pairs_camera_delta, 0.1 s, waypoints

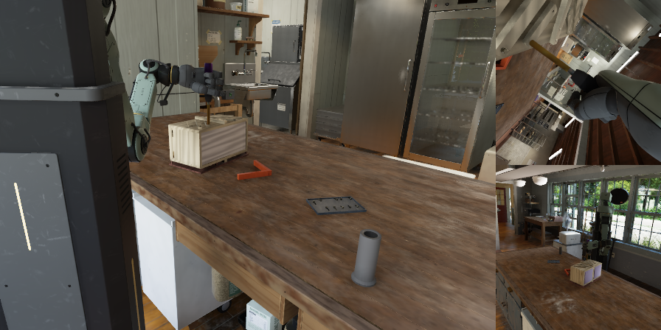R -82 -267 1135, 83 27 -49, 54 -21 81, 0, tips 44 76 123, 27 49 78, 7 48 78, -13 44 72. Base. Camera 425, 2 -95 -32

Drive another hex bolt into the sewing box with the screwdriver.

position x=+1 y=-6 z=-2 rotation rx=-1.4 ry=-0.3 rz=-0.5 thumb thumb_x=-1 thumb_y=+3 thumb_z=-2 index index_x=+1 index_y=+7 index_z=-8 middle middle_x=+1 middle_y=+7 middle_z=-9 ring ring_x=-1 ring_y=+7 ring_z=-7
